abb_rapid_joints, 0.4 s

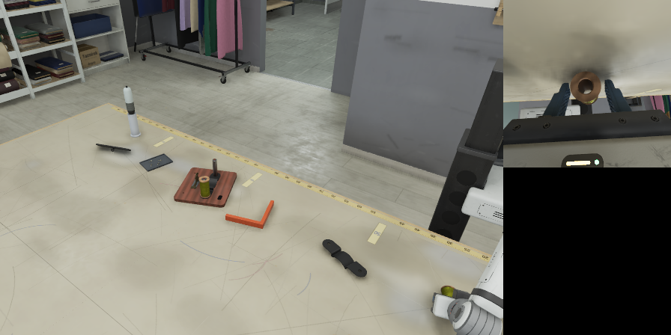R joints 99 71 57 -17 99 162, -90 -534 18, -19 74 -65, -97 -24 0, 54. Torso joints 455. Base. Camera -173 -1329 844, -47 69 -55, 83 56 0
MoveAbsJ [98.6,70.9,56.8,-17.2,99.4,162.0], vmax, fine, tool0;
g_MoveTo 53.7;
Set_torso [455.0];
Set_base [0.0,0.0,0.0];

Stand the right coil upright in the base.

MoveAbsJ [98.6,71.0,56.8,-17.4,99.5,162.3], vmax, fine, tool0;
g_MoveTo 13.7;
Set_base [0.3,0.0,0.0];
